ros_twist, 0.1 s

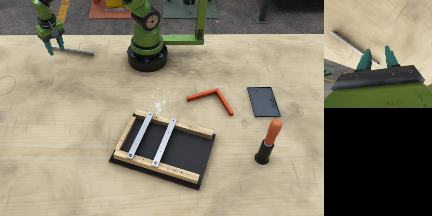R 11 -377 67, 0 0 -100, 65 -76 0, 40. Camera 1101 52 983, -64 1 -77, 1 100 0

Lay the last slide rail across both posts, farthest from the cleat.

twist: {linear: {x: -0.069, y: 0.055, z: -0.029}, angular: {x: 0.00, y: 0.00, z: 0.72}}
gripper: {position: 0.030}
